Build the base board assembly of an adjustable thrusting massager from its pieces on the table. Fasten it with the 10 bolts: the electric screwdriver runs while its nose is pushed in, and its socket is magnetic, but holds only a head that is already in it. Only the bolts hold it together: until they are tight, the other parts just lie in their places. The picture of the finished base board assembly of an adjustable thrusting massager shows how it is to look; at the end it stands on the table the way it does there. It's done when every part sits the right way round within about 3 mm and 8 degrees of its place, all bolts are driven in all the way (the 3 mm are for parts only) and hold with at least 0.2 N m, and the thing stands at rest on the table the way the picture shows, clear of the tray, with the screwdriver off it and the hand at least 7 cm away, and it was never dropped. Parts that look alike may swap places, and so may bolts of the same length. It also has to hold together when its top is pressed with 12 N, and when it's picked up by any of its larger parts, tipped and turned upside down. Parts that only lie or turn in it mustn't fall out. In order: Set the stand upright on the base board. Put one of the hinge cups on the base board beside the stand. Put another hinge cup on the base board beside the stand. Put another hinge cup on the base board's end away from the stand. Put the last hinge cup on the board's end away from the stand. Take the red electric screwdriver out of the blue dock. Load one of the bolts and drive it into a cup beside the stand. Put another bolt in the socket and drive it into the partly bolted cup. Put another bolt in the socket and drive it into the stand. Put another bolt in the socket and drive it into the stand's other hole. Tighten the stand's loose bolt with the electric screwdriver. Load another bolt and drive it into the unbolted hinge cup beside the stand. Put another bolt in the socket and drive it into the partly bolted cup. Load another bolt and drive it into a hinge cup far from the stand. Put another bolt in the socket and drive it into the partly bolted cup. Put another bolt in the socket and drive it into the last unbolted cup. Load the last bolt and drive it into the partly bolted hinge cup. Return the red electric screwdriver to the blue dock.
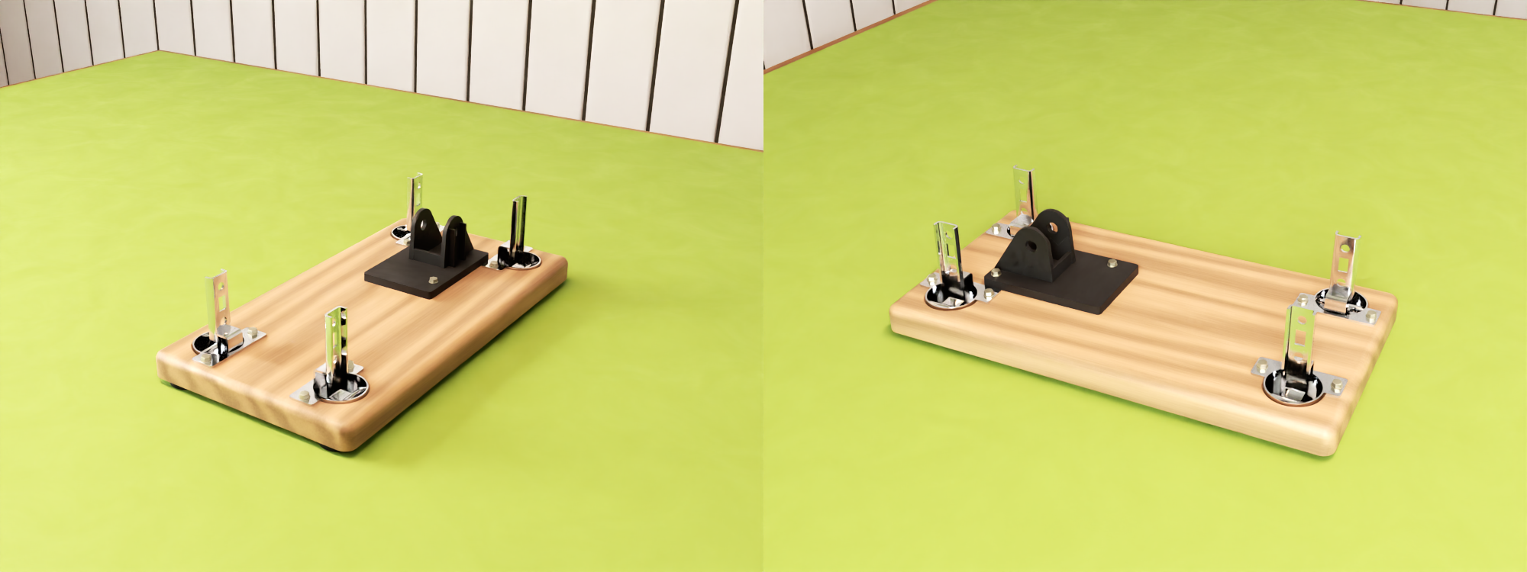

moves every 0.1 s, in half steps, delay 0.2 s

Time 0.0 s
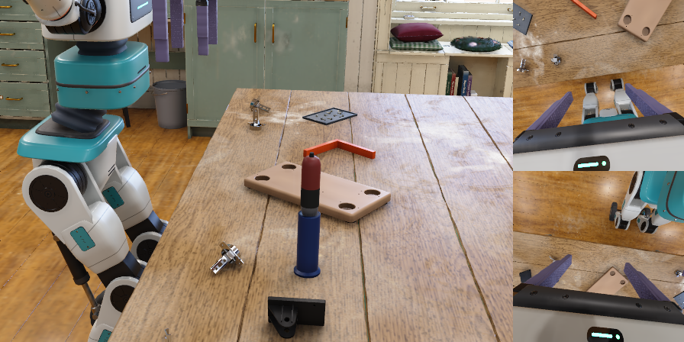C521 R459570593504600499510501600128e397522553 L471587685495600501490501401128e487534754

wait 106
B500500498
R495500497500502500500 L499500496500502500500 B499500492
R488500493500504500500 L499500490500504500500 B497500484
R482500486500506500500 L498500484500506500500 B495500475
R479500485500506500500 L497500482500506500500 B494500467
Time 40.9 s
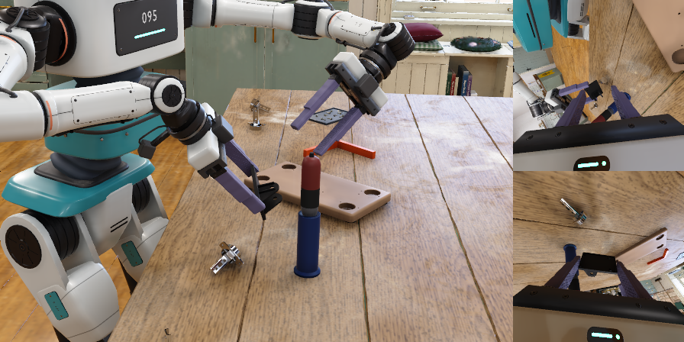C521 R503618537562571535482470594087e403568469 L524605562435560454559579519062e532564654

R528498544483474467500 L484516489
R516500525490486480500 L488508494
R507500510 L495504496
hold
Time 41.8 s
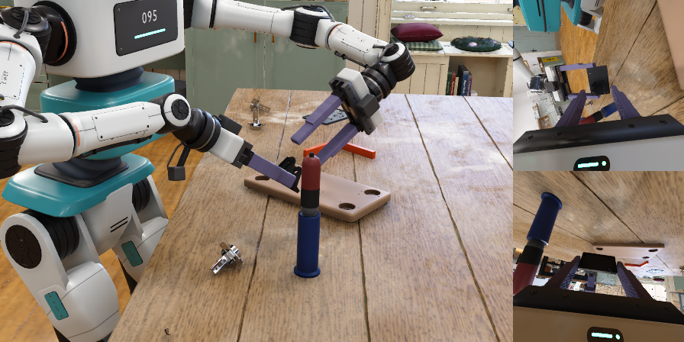C521 R511617553572554545447501585087e411576471 L521610558433556451547583530062e532567653

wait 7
L499502498
L494506495
L488510491
L478518487500500503500
L471522481e499506496
Re502494499 L473520483
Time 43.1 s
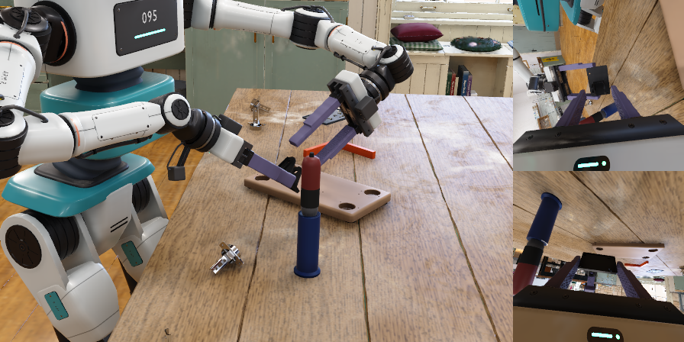C521 R511617553572554545447501585087e411576471 L520611557433556451547583530062e532568652

L478516487
L486512491
L494506495
L498502497
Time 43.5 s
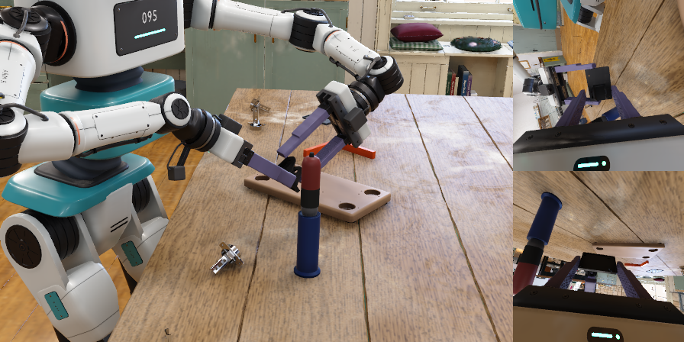C521 R511617553572554545447501585087e411575471 L514615553432555451546583530062e531569651

hold
L500500500500500500460
L500500500500500500460
L500500500500500500460
hold
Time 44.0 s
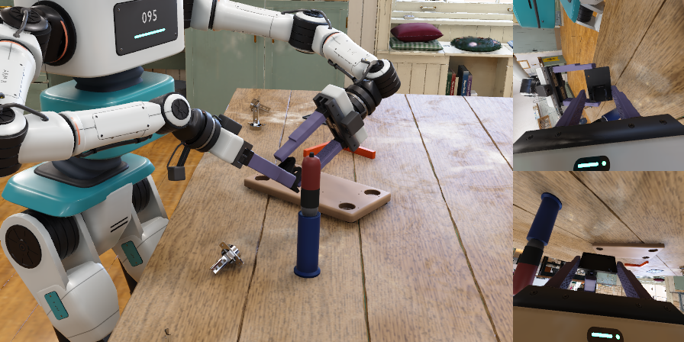C521 R511617553572554545447501585087e411575471 L513616553432555451546583530062e531570650

L500500500500500500460
L500498500500500500464
hold
hold
hold
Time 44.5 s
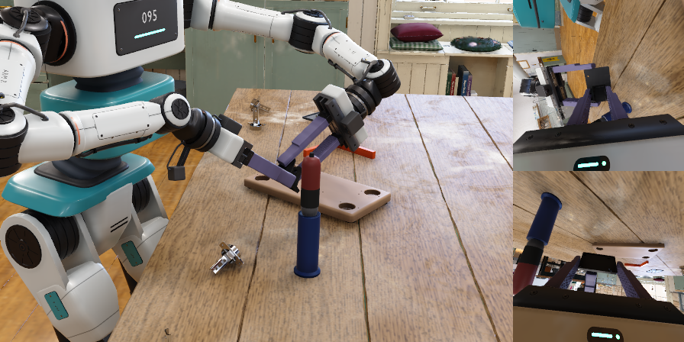C521 R511617553572554545447501585087e411575471 L513616553432555451547583530036e531570650

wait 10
R500500500500500500522
hold
hold
hold
R500500500
hold
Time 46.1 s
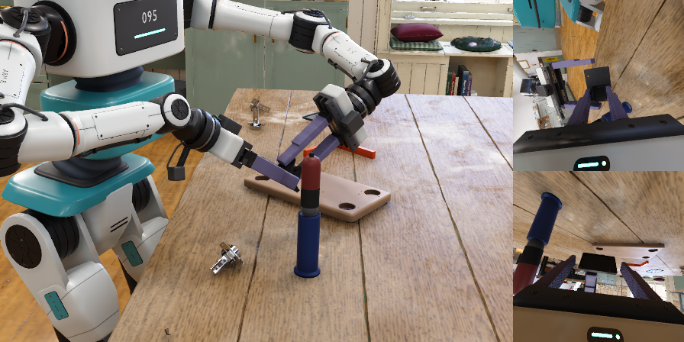C521 R511617553572554545447501585109e411575471 L513616553432555451546583530036e531570650

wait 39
R499498498 L501498502
R494494495 L509494506
R484486489 L520490517504498495500
R473478483502502503500 L533494535511496487500
R467476479508510511460 L544502552520494480500
R472488476516522525460 L554514567532492469500
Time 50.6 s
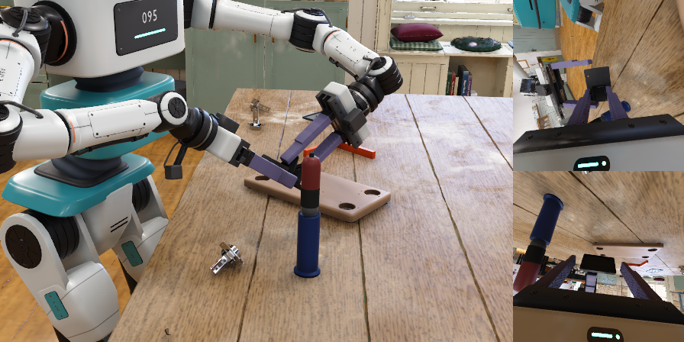C521 R510615552572554545447501585109e409574471 L516615554434557451548582531036e531568652

R481502477524534539460 L559524580539490459500
R486512481530546547460 L561526586541486455500
R489518481534554552478 L562526588541484455500
R489520481534558552500 L562524588540484453500
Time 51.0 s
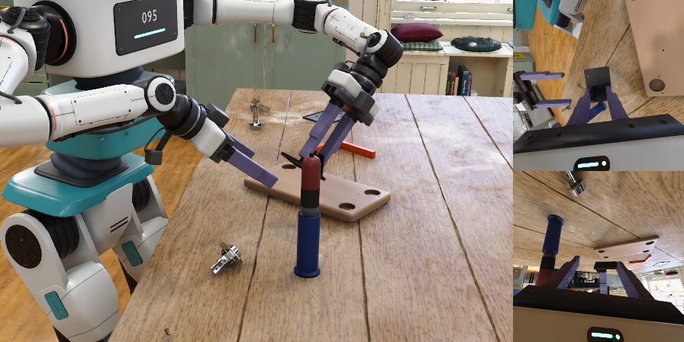C521 R504613546568561540463481591080e404569469 L527618568452580463562560551036e532558660

R489518481531560552500e538492504 L562524584536486454500
R489518481527564550500 L552526571529488461500
R489518481523568548500 L538532552521490472500
R489518481520570547500 L521538529513494483500
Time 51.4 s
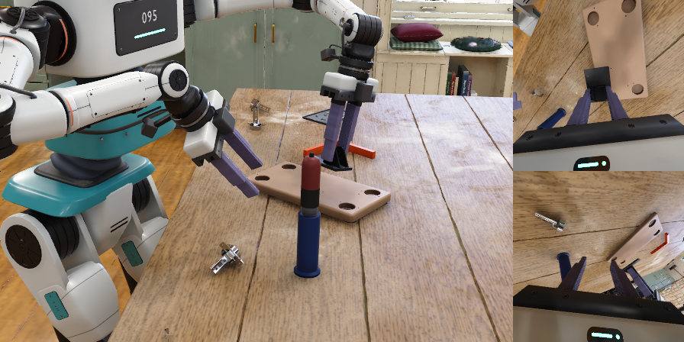C521 R501618541555578530517454587058e411569470 L541625588488598486568518571036e531548667

R489518481518572544500 L508542511505498494500
R489516481512574541500 L501544502
R486516481511576539500 L497538500500500500500
R486516481507578537500e539494513 L500526500
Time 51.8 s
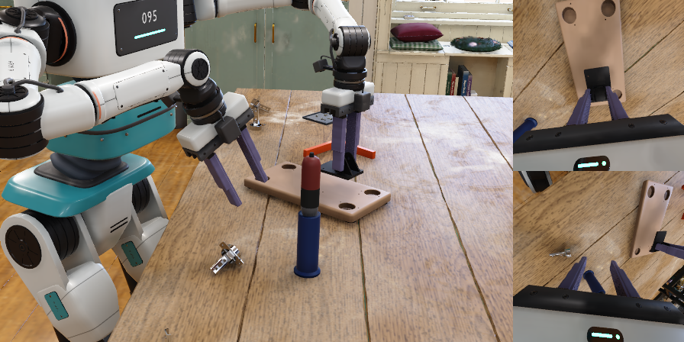C521 R497622537538591519573458554058e420569472 L547634595503600496566501575036e531548667

R487516479503578535500 L500516500
R487516482499580533500
R487516482496578528500
R489518481493570525500
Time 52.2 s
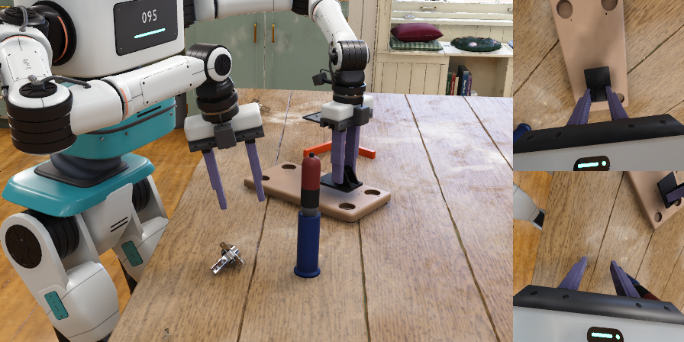C521 R493625533518598508598482498058e429568475 L546640595503600496566501575036e531551666

R491524484493556520500
R494532492496534511500
R496534495498516504500
R499528498498506501500
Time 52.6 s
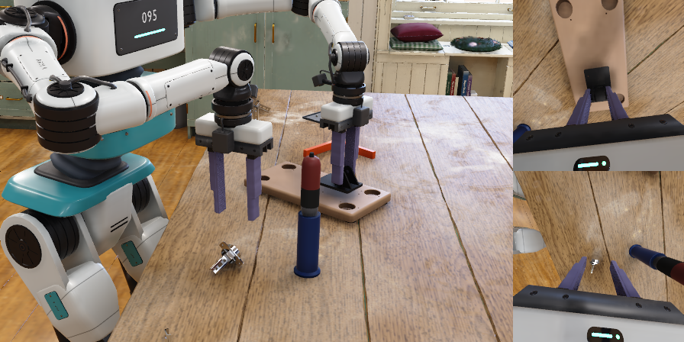C521 R490629530499600499585500448058e436570479 L546640595503600496566501575036e531551666

R500518500
hold
hold
hold
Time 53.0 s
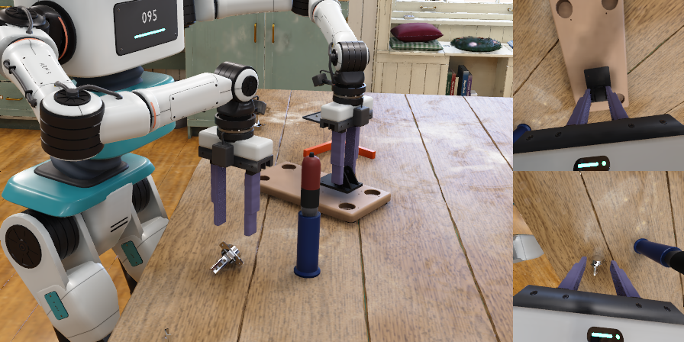C521 R489635530497600498581501442058e437572480 L546640595503600496566501575036e531551666

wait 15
L500502500
L502506499
L502512499
L502514499499498498500
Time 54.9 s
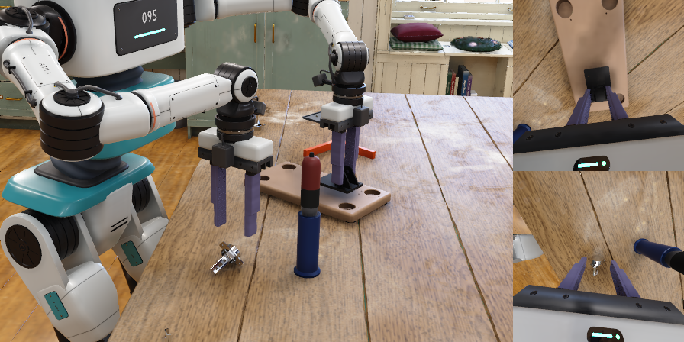C521 R489636530497600498581501442058e436572479 L546640595503600496566501575036e531551666

L502514499
L500512500
L500510500
L501510502
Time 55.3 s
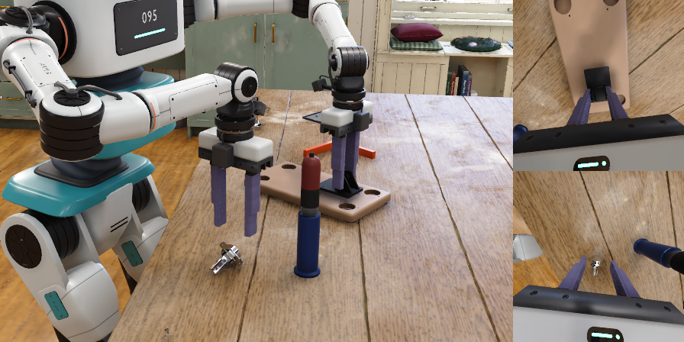C521 R490636530497600498581501442058e436572479 L547643595504600496565501576036e531552666

hold
L498506501
hold
hold
